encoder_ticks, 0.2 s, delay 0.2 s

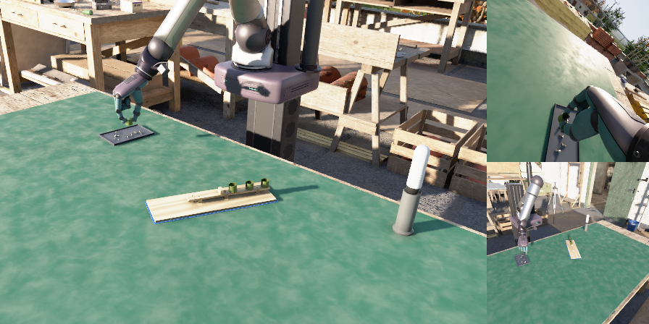R joints -15 41 -45 127 -49 -27 65, 458 -159 78, 0 -1 -100, 92 -39 0, 7, tips 15 31 124, 16 62 125, 7 44 65, -10 42 57, -22 41 53. Torso joints 656. Base. Camera 1290 919 604, -71 -54 -44, -62 78 5
1877,2517,1540,3488,1485,1736,2783,7,15,31,124,16,62,125,7,44,65,-10,42,57,-22,41,53,656,0,0,2048

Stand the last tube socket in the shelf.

1800,2483,1610,3461,1396,1732,2746,0,15,38,122,16,56,123,7,44,65,-11,42,57,-21,41,53,656,0,0,2048
